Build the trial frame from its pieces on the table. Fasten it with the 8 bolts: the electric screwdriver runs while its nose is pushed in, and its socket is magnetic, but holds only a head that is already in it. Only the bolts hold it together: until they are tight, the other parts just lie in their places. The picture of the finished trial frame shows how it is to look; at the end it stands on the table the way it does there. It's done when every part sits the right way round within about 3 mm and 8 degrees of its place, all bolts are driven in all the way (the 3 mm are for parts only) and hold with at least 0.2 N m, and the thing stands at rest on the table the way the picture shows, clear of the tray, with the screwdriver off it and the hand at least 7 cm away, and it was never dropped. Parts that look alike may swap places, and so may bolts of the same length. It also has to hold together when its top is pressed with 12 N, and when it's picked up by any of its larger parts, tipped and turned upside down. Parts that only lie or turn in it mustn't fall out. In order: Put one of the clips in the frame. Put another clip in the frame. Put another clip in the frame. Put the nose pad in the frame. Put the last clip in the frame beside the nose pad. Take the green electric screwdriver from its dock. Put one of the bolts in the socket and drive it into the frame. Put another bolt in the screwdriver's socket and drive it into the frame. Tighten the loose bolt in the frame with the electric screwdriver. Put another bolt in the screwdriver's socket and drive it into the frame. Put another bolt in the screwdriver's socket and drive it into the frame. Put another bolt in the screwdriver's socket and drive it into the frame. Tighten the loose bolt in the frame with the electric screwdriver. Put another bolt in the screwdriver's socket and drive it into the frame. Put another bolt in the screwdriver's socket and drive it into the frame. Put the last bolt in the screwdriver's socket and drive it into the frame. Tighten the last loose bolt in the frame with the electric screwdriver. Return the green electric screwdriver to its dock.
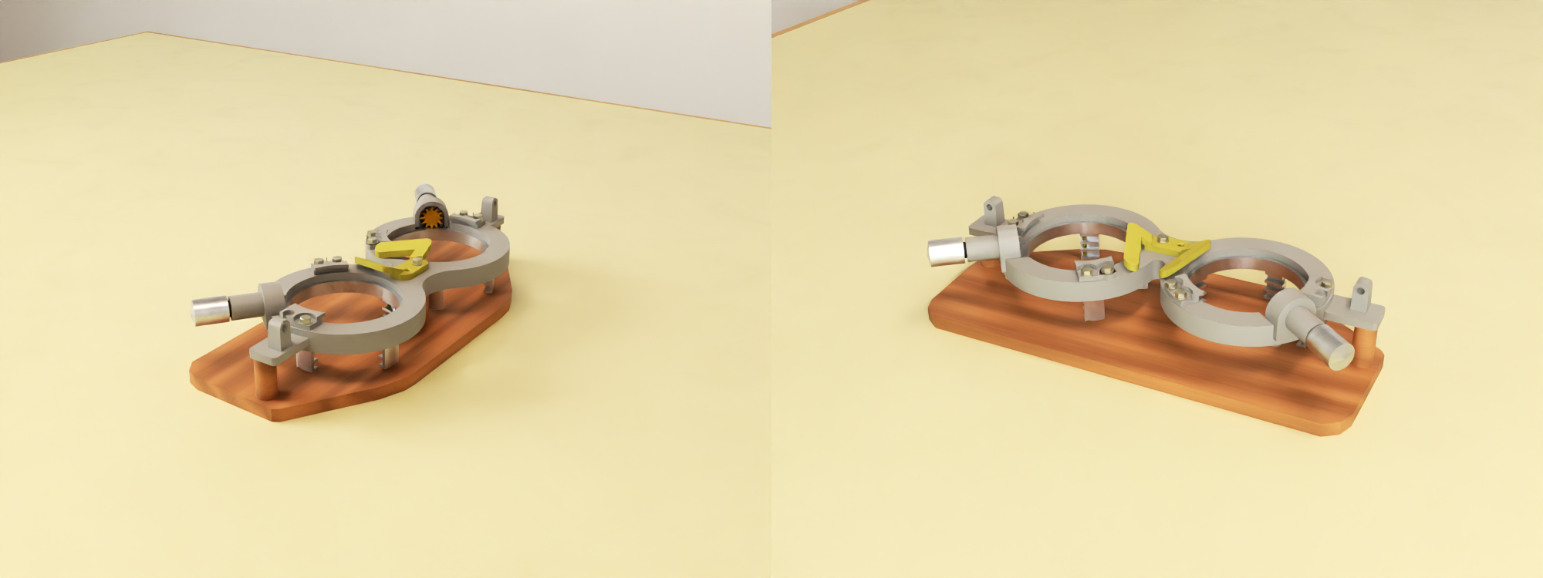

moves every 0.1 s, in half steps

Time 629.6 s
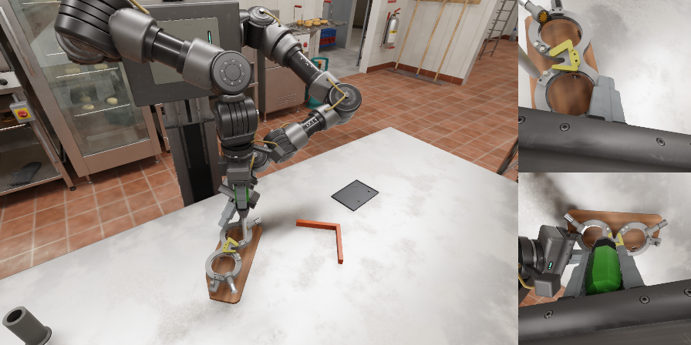C536 R488610375501600500504500400033e431513382 L471644386453564439421500561000e561581452

hold
R500502500
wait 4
R498496501
hold
hold
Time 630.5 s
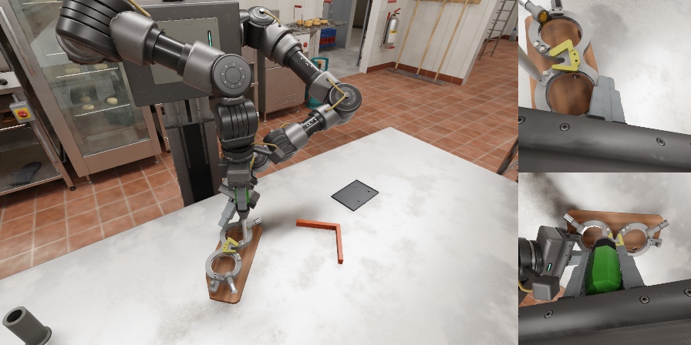C536 R488611375501600500504500400033e431514382 L471644386453564439421500561000e561581452

hold
hold
R501500502
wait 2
R500500500
hold
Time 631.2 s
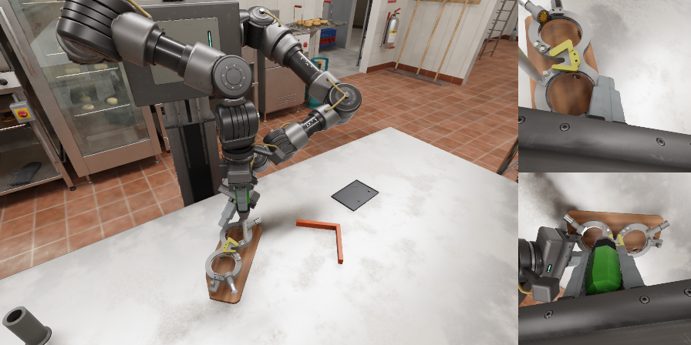C536 R488612375501600500504500400033e432515382 L471644386453564439421500561000e561581452

R498500501
R497500500
hold
R498500501
hold
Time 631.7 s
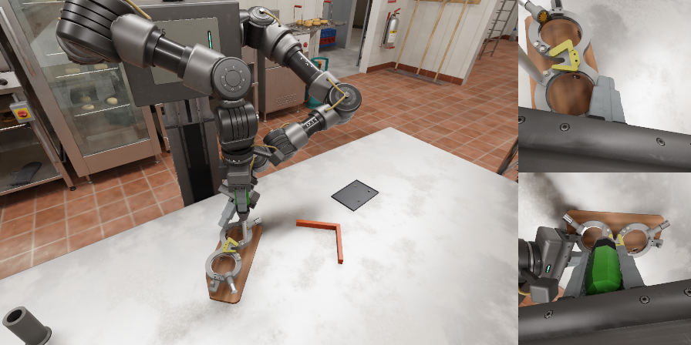C536 R488613375501600500504500400033e431515382 L471644386453564439421500561000e561581452

R500500500
R500500500
hold
R498500501
hold
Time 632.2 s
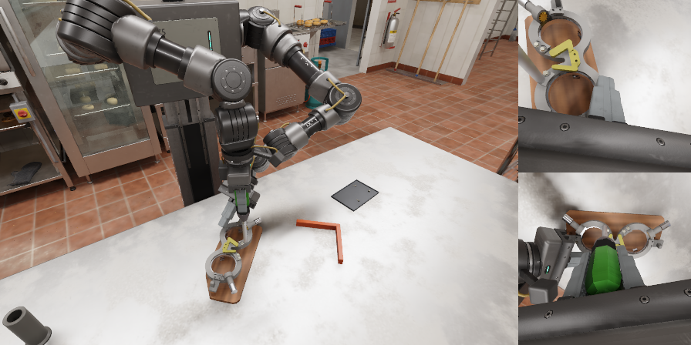C536 R488613375501600500504500400033e431515382 L471644386453564439421500561000e561581452

R500500500
hold
hold
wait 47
R498502501 L500502500
R498504501 L500506500
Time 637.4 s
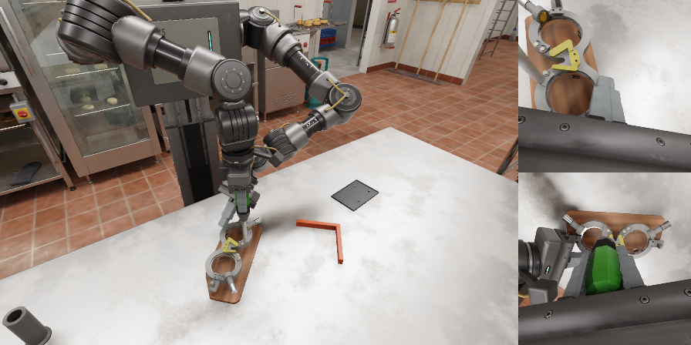C536 R488614375501600500504500400033e431516382 L471644386453564439421500561000e561581452

R500508500 L500510500
R500510500 L500510500500502500500
L500510500
L500508500
R499508498 L499506498
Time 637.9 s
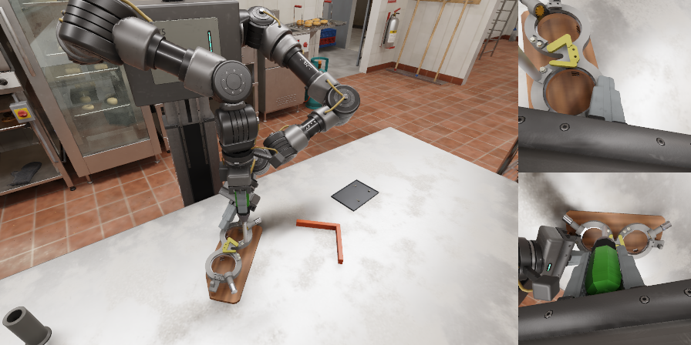C536 R488614375501600500504500400033e432516382 L471647386453564440421500562000e560583453

L500506497
L502508499
L502510499
R500508500
L501512502
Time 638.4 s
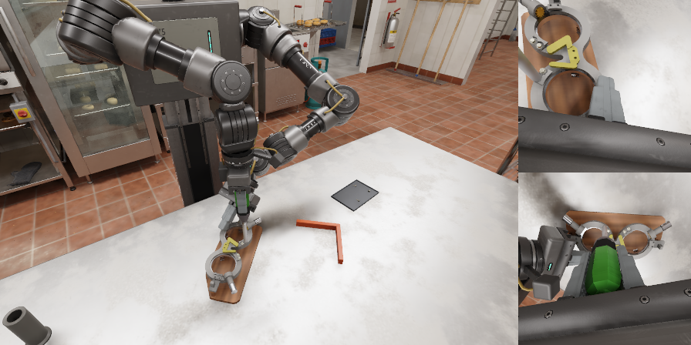C536 R488614375501600500504500400033e432516382 L470647385452563439421500562000e560583453

hold
L501512502
hold
hold
R499508498
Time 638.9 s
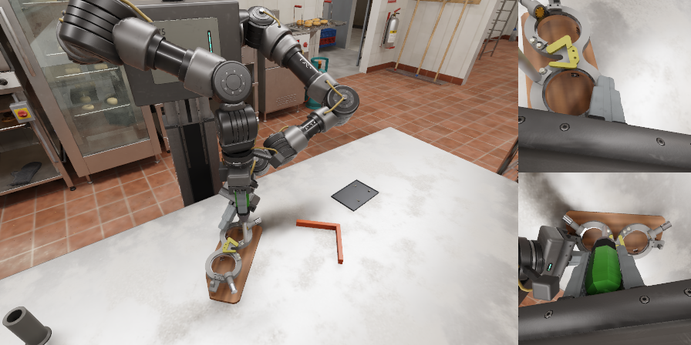C536 R488614375501600500504500400033e432516382 L470647385452563439421500562000e560584453

hold
hold
R500508500
hold
hold
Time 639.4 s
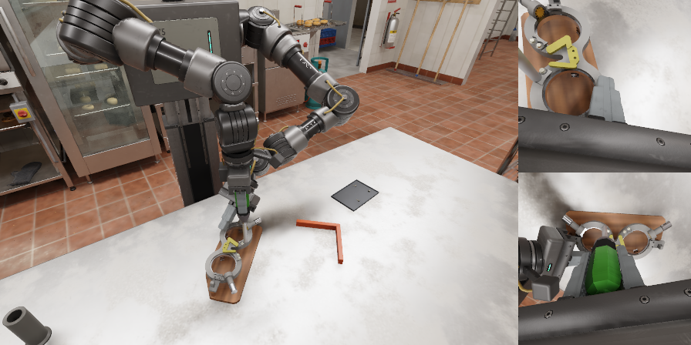C536 R488615375501600499504499400033e432517382 L470647385452563439421500562000e560584453

hold
hold
hold
R500508500
hold
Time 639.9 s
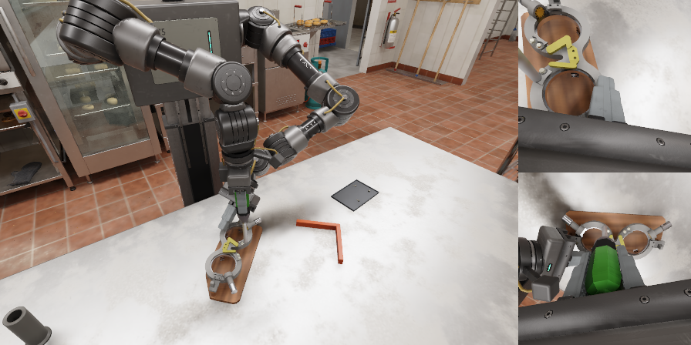C536 R488615375501600499504499400033e432517382 L470647385452563439421500562000e560584453

R500510500
hold
hold
hold
hold
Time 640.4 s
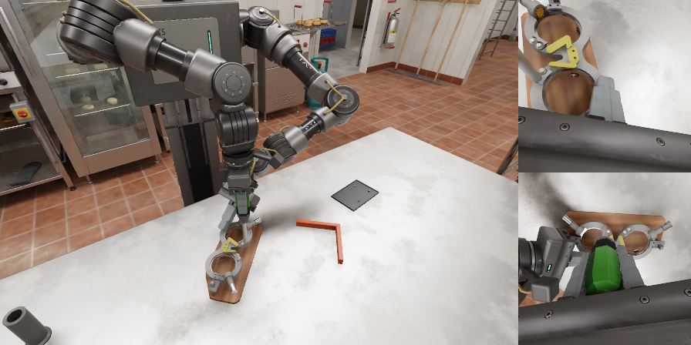C536 R488615375501600499504499400033e432517382 L470647385452563439421500562000e560584453

hold
R500508497
hold
hold
hold
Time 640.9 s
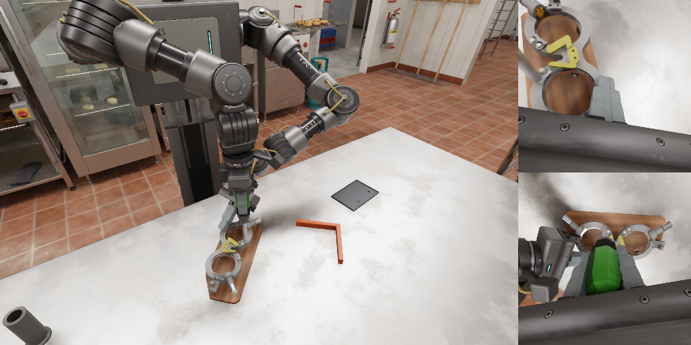C536 R488615375501600500504500400033e432517382 L470647385452563439421500562000e560584453

R499508498
hold
hold
hold
hold
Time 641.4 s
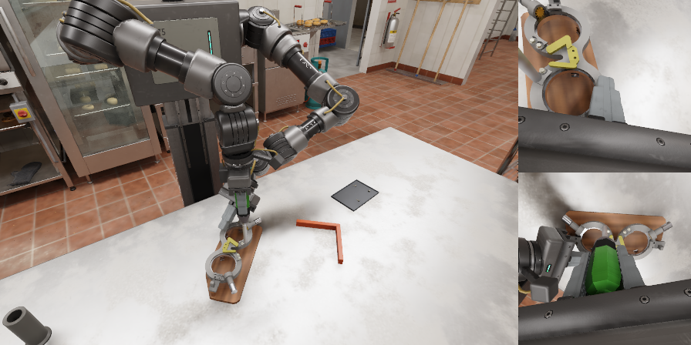C536 R488615375501600500504500400033e432517382 L470647385452563439421500562000e560584453

hold
hold
hold
hold
hold
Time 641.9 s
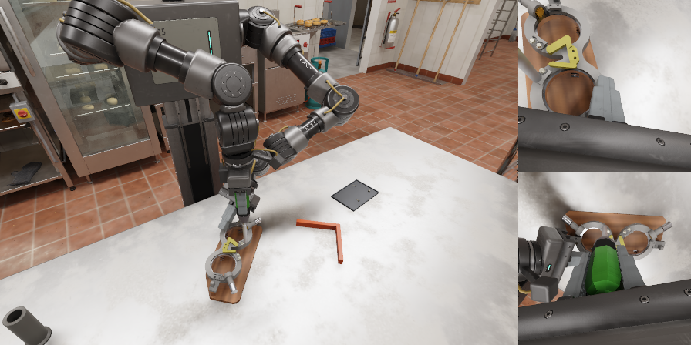C536 R488615375501600500504500400033e432517382 L470647385452563439421500562000e560584453

hold
hold
hold
hold
hold
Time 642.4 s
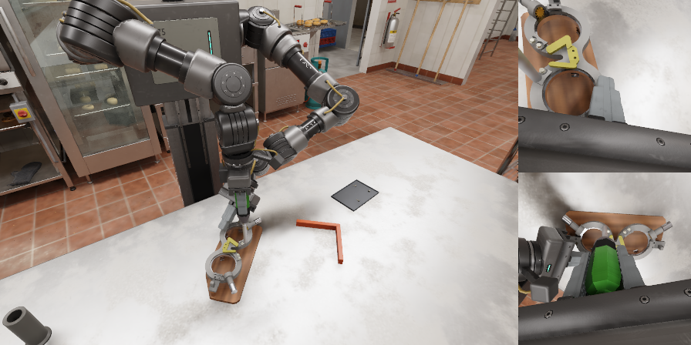C536 R488615375501600500504500400033e432517382 L470647385452563439421500562000e560584453

hold
hold
R499504498
R499500498
R499494498
